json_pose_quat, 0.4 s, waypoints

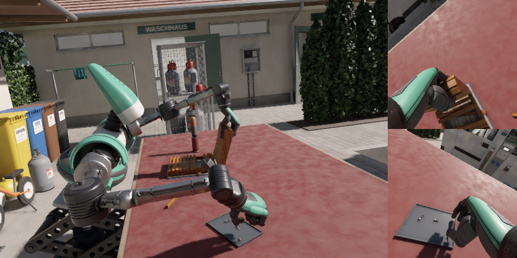R 555 -496 43, -8 30 -95, 97 25 0, 0, tips 18 36 107, 18 58 108, 6 44 74, -10 40 66, -22 40 59. L 635 -5 159, -48 -9 -87, -88 5 48, 0, tips 8 -35 123, 20 -50 122, 4 -49 121, -12 -52 120, -28 -66 108. Base. Camera 359 -1144 481, 12 97 -22, 99 -14 -9
{"right": {"position": [0.555, -0.496, 0.043], "rotation": [0.124, -0.605, -0.780, -0.097], "gripper": 0.000, "thumb": [0.018, 0.036, 0.107], "index": [0.018, 0.058, 0.108], "middle": [0.006, 0.044, 0.074], "ring": [-0.010, 0.040, 0.066], "little": [-0.022, 0.040, 0.059]}, "left": {"position": [0.635, -0.005, 0.159], "rotation": [0.210, 0.676, -0.692, -0.143], "gripper": 0.000, "thumb": [0.008, -0.035, 0.123], "index": [0.020, -0.050, 0.122], "middle": [0.004, -0.049, 0.121], "ring": [-0.012, -0.052, 0.120], "little": [-0.028, -0.066, 0.108]}, "base": [0.000, 0.000, 0.000]}

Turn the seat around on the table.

{"right": {"position": [0.556, -0.496, 0.043], "little": [-0.022, 0.039, 0.059]}, "left": {"position": [0.635, -0.005, 0.158], "rotation": [0.212, 0.676, -0.691, -0.143], "gripper": 0.001, "thumb": [0.014, -0.070, 0.106], "index": [0.020, -0.041, 0.118], "middle": [0.005, -0.035, 0.111], "ring": [-0.012, -0.051, 0.119], "little": [-0.027, -0.065, 0.108]}}
